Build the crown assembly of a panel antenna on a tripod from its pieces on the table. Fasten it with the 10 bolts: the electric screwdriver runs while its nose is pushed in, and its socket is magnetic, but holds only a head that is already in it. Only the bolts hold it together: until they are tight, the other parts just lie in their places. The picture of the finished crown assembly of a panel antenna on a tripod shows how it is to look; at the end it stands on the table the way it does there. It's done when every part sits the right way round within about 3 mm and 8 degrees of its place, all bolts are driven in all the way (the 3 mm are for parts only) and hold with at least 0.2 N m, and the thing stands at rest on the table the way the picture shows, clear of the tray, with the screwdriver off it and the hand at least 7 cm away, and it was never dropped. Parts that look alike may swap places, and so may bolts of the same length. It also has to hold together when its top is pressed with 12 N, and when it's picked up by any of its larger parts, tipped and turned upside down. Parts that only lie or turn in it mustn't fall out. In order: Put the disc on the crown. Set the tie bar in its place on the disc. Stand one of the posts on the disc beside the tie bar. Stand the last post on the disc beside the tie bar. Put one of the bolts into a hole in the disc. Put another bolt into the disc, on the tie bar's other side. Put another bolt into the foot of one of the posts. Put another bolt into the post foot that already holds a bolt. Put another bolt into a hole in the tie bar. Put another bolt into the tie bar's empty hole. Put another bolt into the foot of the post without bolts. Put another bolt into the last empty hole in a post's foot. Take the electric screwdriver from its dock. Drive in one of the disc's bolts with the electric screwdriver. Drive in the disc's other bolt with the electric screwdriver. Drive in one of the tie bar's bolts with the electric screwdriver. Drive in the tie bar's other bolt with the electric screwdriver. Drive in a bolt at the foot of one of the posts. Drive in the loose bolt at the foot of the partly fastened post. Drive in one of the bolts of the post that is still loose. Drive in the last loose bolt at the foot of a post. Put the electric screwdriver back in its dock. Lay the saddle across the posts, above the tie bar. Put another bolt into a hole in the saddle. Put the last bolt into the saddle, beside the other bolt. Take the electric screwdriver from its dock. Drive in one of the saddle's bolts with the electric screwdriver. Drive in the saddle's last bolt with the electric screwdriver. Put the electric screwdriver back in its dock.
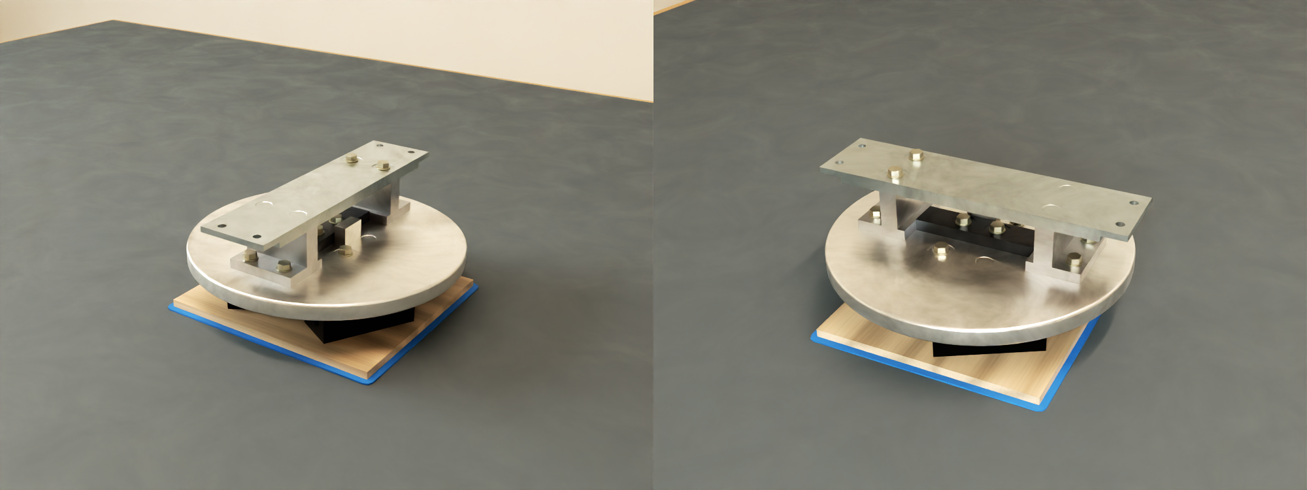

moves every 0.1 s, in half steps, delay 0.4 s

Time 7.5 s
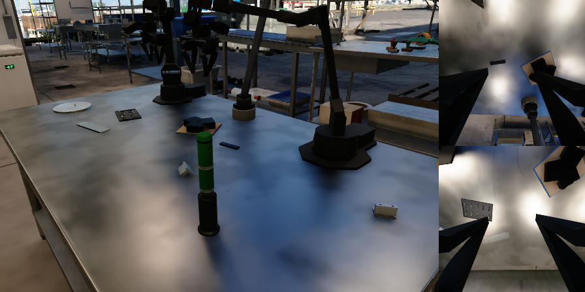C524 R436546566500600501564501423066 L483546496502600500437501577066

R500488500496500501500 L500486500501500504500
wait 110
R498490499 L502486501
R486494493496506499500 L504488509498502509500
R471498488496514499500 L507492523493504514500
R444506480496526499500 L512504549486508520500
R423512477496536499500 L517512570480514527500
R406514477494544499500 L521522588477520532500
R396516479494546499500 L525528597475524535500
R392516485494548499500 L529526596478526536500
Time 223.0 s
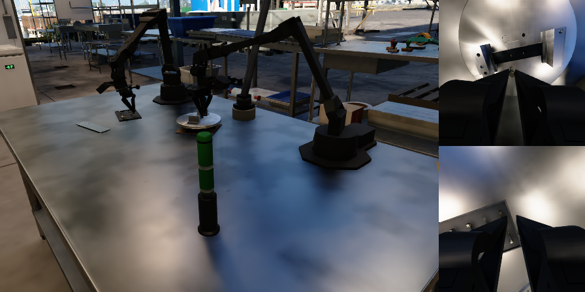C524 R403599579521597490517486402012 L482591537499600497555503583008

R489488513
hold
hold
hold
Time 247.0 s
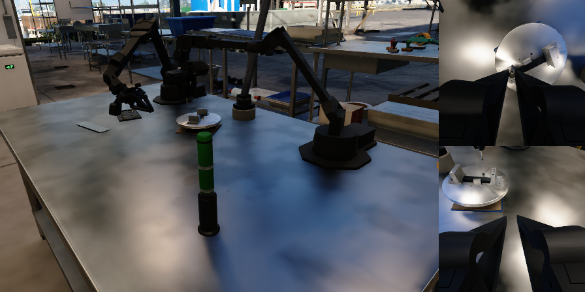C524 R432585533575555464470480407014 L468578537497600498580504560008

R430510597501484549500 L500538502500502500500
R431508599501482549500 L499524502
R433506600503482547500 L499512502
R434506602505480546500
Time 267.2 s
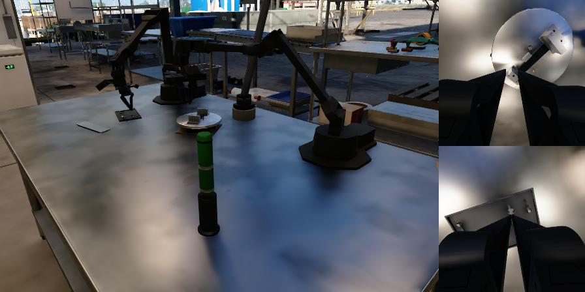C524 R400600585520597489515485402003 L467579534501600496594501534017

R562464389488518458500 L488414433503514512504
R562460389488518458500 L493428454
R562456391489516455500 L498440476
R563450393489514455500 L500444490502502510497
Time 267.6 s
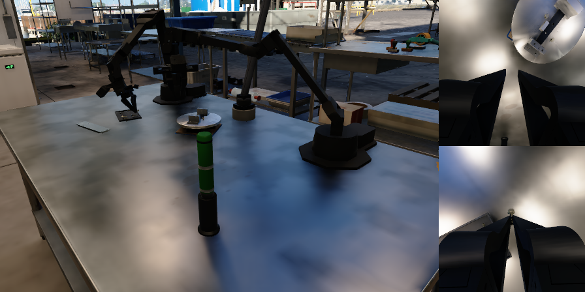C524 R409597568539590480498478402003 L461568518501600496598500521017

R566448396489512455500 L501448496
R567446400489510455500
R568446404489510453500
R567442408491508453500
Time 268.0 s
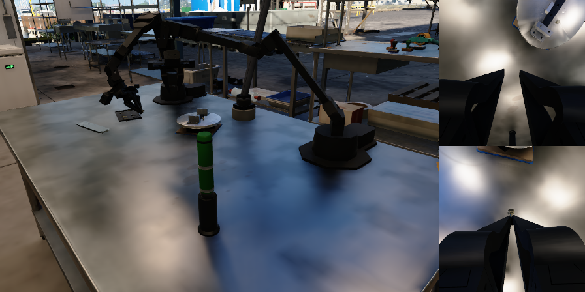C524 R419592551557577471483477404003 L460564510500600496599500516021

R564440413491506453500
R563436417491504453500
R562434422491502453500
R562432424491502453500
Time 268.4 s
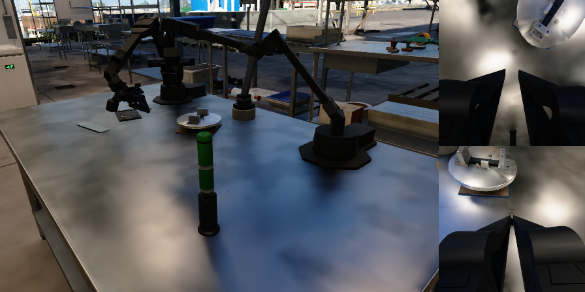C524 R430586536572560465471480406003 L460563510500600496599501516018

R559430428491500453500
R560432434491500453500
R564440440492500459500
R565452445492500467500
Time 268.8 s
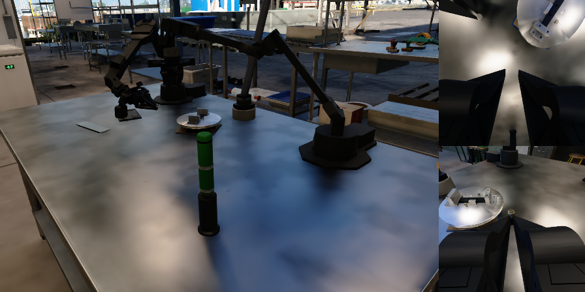C524 R440579524584538462464487408003 L460563510500600496599501516018

R560464457
R548474470
R528478481495500495500
hold
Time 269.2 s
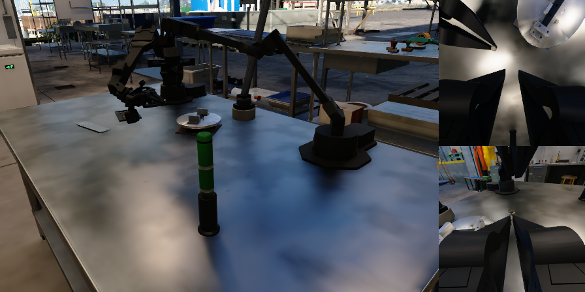C524 R450572514590516460461494408003 L460563510500600496599501516018

hold
hold
hold
hold
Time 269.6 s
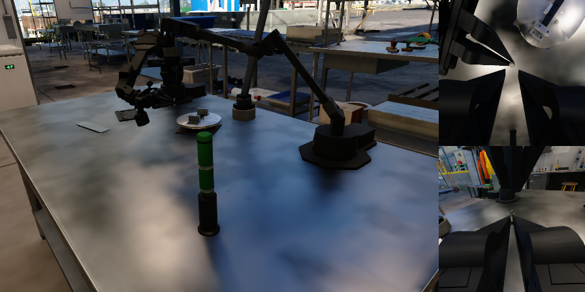C524 R458570510592510461462496408003 L460563510500600496599501516018

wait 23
L500472500
L500478500
L500490502
L503496503504502507500
L503494505
L501488506
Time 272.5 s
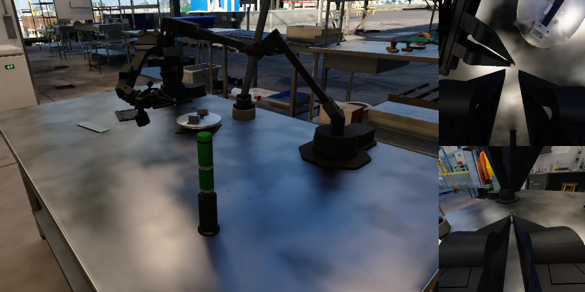C524 R458570510592510461461496408003 L460562510499600496599501516018

L501480506
hold
hold
hold
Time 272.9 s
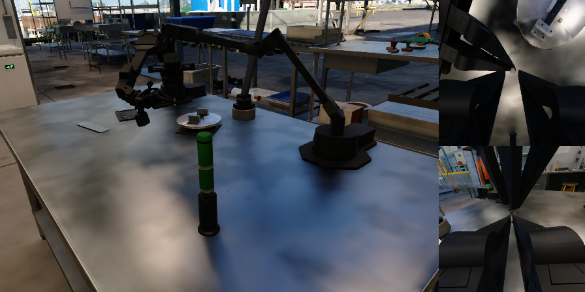C524 R458570510592510461461496408003 L460567510500600496599500516018

hold
hold
hold
hold
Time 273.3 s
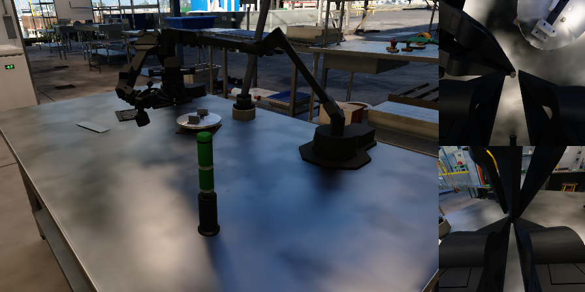C524 R458570510592510461461496408003 L460570510500600497599500515018

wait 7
L503460503502502508482
hold
hold
hold
hold
hold
hold
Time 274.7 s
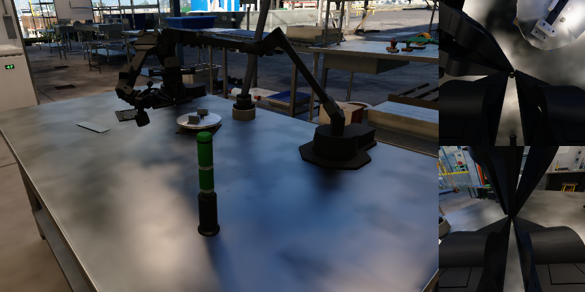C524 R458570510592510461461496408003 L460570510500600496599500515009

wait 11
L501460504504500509500
hold
R499482496496502499514
R499482496496502499513
hold
hold
R494480501496500501500
R481472509494500501500
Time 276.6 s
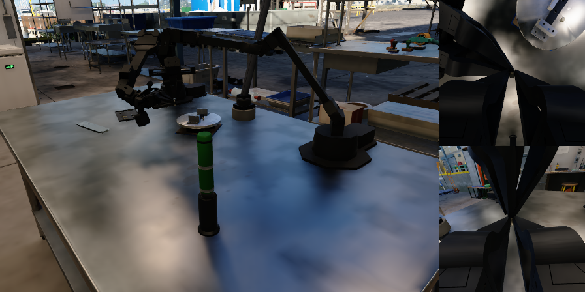C524 R458570510592510461461496408008 L460570510500600496599500515008

R465468519491498504500
R447470527482498512500
R439472531474498521500
R449476528466498529500
R465480527463496534500 L501460504502500508500
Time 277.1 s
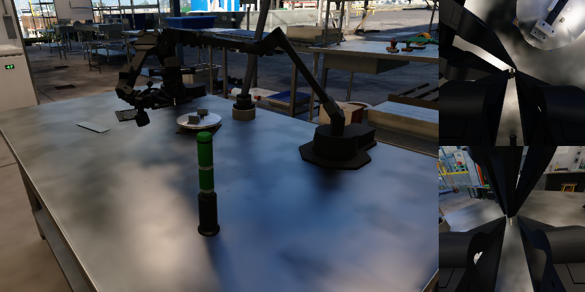C524 R457570510592510461461496408016 L460570510500600497599500515008

R479484525461492536500 L499460504501502506500
R485484522461490536500 L503462514501508504500
R483486523461490536500 L510474533501522506500
R480486521461490536503 L518498551501536506500
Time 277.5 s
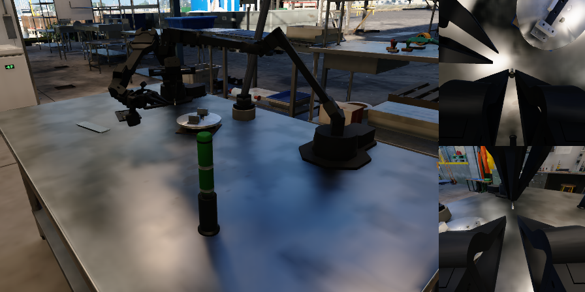C524 R449573514591515461463485408016 L460570510500600497599500515008

R479486524461490536500 L526522566501546506500
R479486524463488535500 L531528571502548508500
R479488524464486537496 L534528566502548510500
R479488524464486537500 L534528556502544510500
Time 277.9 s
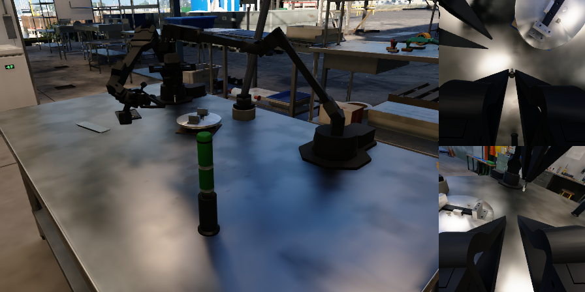C524 R446576518589525463474462412016 L460567511500600497599501512008

R479488524463484535500 L529526543502534510500
R477486524463484535500 L521524528502522508500
R475488524465482535500 L512530516501512504500
R475488524465482535500 L506528507
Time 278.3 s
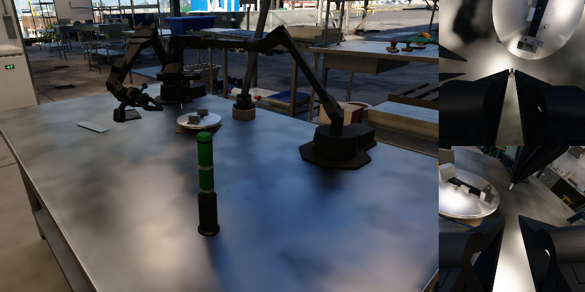C524 R443580522587535464489442419017 L465577522500600496599499485008

R475488524465480535500 L500514502500504502500
R475488526465478535503 L499504502
R473488527465478535500
R473488527467478535496
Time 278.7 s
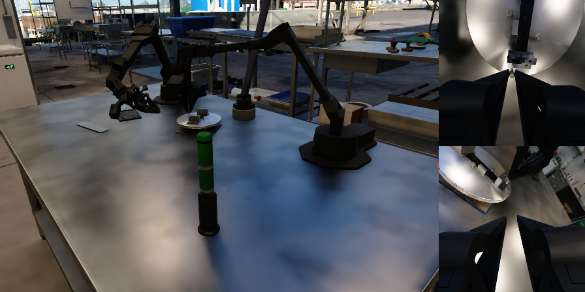C524 R440583526583545466509429430015 L469587528500600496595499469008

R473490527467476535500
R473490527469474534500
R473488527469474532500
R472488527469474532500
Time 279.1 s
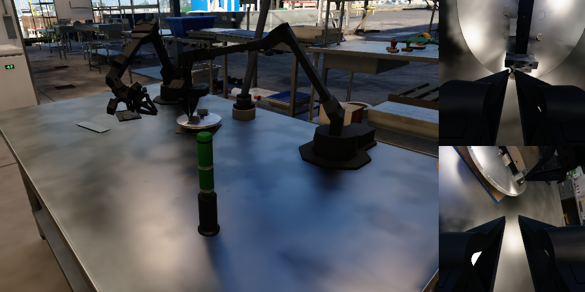C524 R437586531578554468531422446018 L470590528500600496595499468008

R472488527469472532500
R472488527471472532500
R472490527472470531500
R470490528472470531500
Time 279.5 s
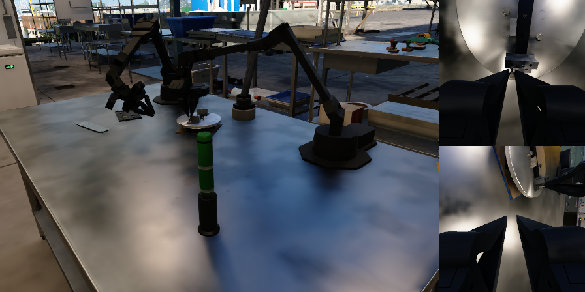C524 R433589536572562471552423464014 L470590528500600496595499468008

R470490528472468531500
R470488528472468531500
R470488528474468531500
R470488528474468531503
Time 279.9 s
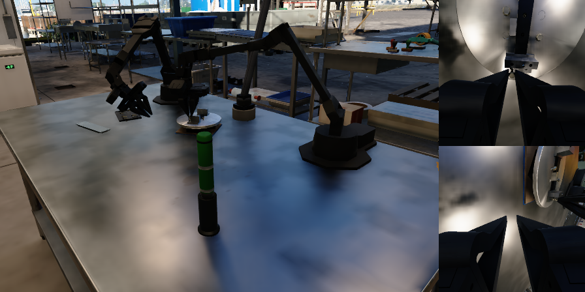C524 R429592541567570473568429485014 L470590528500600496595499468008

R470488528476466530500
R470488528476466530500
R470490530476464530496
R468490530478464528500
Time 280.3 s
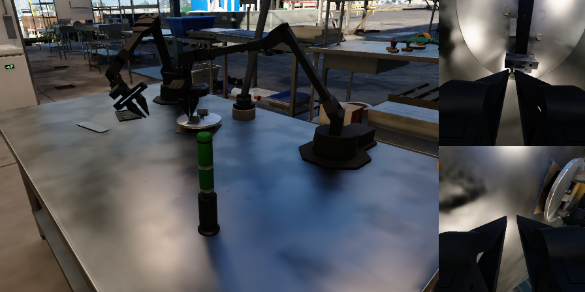C524 R425594546560576476580440508014 L470590528500600496595499468008

R468488530480464527500
R468488528480464527500
R470488528480462527500
R470488528482462527500
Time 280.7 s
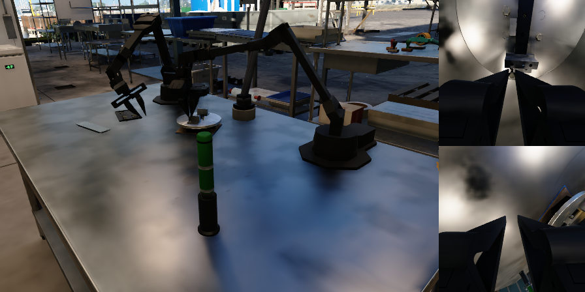C524 R421596551552583479584455531013 L470590528500600496595499468008

R470486530482462527500
R470486530484460526500
R470486530484460526500
R470488528485460524500
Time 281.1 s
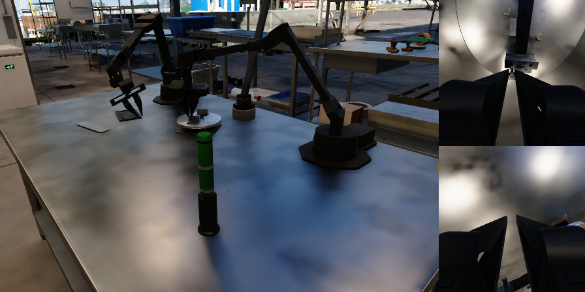C524 R416598557545587482579470553013 L470590528500600496595499468008

R468488528485460524500
R468488528487460524500
R468486530487460524500
R470486530487458524500
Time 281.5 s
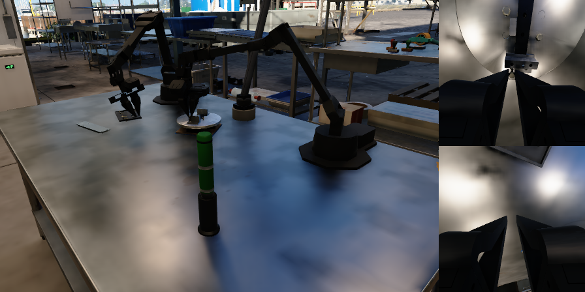C524 R412599562537592486567484572013 L470590528500600496595499468008

R470486528489458523500
R470486528489458523500
R472486527491458523500
R472484527491456523500
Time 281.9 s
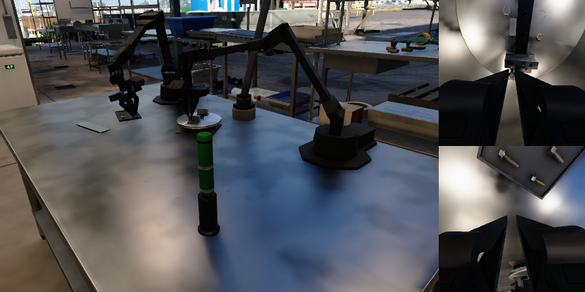C524 R408600567530595489549495587013 L470590528500600496595499468008

R472484529493456522500
R472484529493456522500
R470484528494458520500
R472486527494458520500
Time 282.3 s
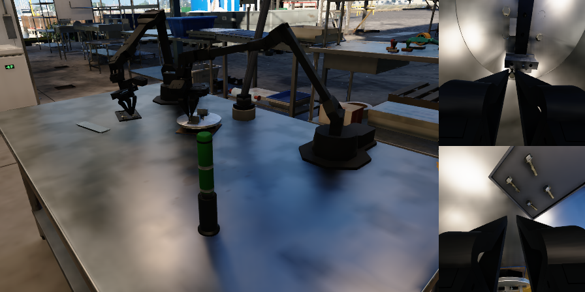C524 R404600573522597491526503597013 L470590528500600496595498468008

R472486527496456519500
R473484527496458519500
R475484524496462517500
R479484517495470515500
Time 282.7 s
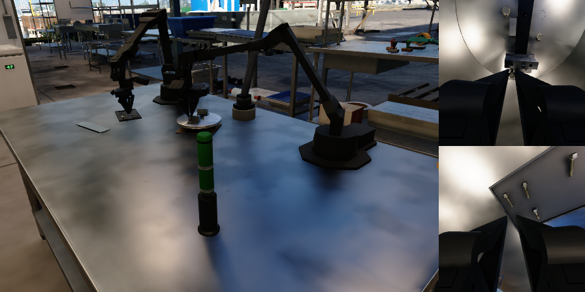C524 R400600578513599494499506600013 L470591528500600495595498468008

R484484510496480511500
R490486502
hold
hold
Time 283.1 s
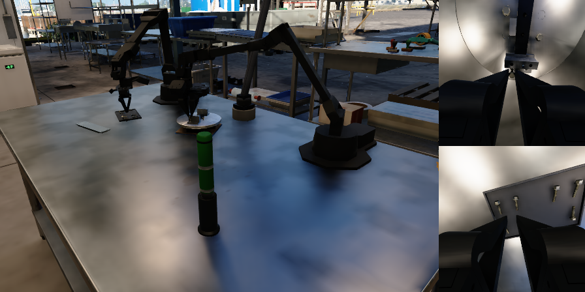C524 R397600583506600497474505596013 L470591528500600495595498468008

hold
hold
hold
hold
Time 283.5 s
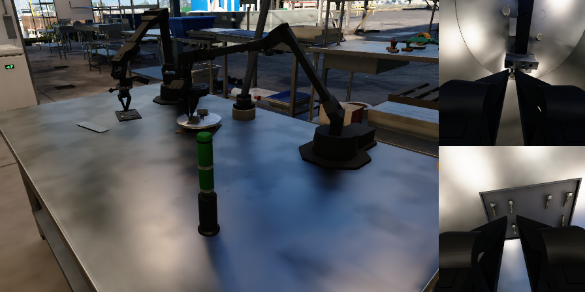C524 R395600584503600498466503594013 L470591528500600495595498468008

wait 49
R495490495495502503500 L497486503503500503500
R490502492496504501500 L495482505503500505500
R488514493498508500500 L493480506504500507500
R488526495 L493486506503500505500
R491528496498508500500 L497492505
R493526496 L499496504500500502500
R498522499 L499498504
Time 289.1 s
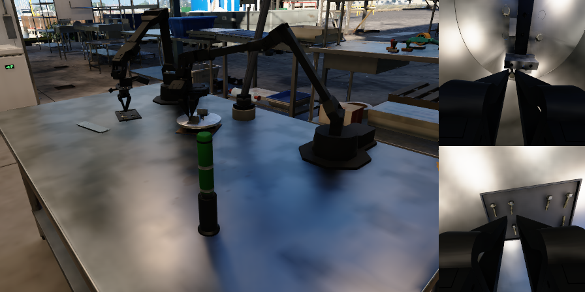C524 R395601584503600497466504594013 L470591528500600496595499468008

R498514499 L499498504500500500500
L499500502
hold
hold
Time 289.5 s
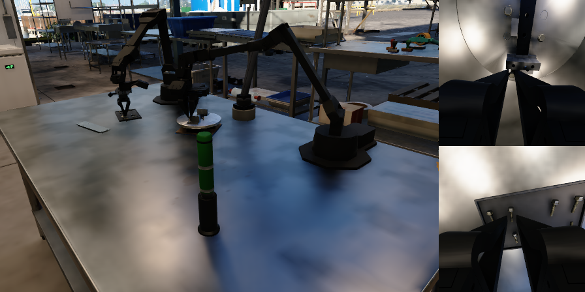C524 R394606584503600497469504595013 L469591528499600496595499468008

hold
hold
hold
hold
